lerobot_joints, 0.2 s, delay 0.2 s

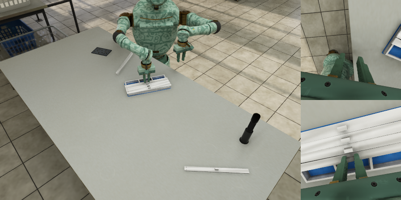R joints 114 13 -96 56 -118 106 -2, 685 -104 40, 1 0 -100, 22 -98 0, 17. L joints 119 36 -87 102 139 -119 129, 551 150 113, 0 0 -100, 37 -93 0, 30. Torso joints 128. Base. Camera 1830 -136 965, -72 4 -70, 6 100 -1
{"right_j1.pos": 113.7, "right_j2.pos": 12.6, "right_j3.pos": -95.8, "right_j4.pos": 56.2, "right_j5.pos": -118.5, "right_j6.pos": 105.9, "right_j7.pos": -2.3, "right_grip.pos": 15, "left_j1.pos": 118.8, "left_j2.pos": 35.8, "left_j3.pos": -86.8, "left_j4.pos": 101.8, "left_j5.pos": 138.8, "left_j6.pos": -119.0, "left_j7.pos": 128.9, "left_grip.pos": 27, "t1.pos": 128.1, "forward.pos": 0.0, "left.pos": 0.0, "turn_left.pos": 0.0}

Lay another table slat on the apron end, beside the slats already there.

{"right_j1.pos": 113.7, "right_j2.pos": 12.4, "right_j3.pos": -95.9, "right_j4.pos": 56.0, "right_j5.pos": -118.4, "right_j6.pos": 105.9, "right_j7.pos": -2.5, "right_grip.pos": 27, "left_j1.pos": 118.8, "left_j2.pos": 35.8, "left_j3.pos": -86.8, "left_j4.pos": 101.8, "left_j5.pos": 138.8, "left_j6.pos": -119.0, "left_j7.pos": 128.9, "left_grip.pos": 27, "t1.pos": 128.1, "forward.pos": 0.0, "left.pos": 0.0, "turn_left.pos": 0.0}
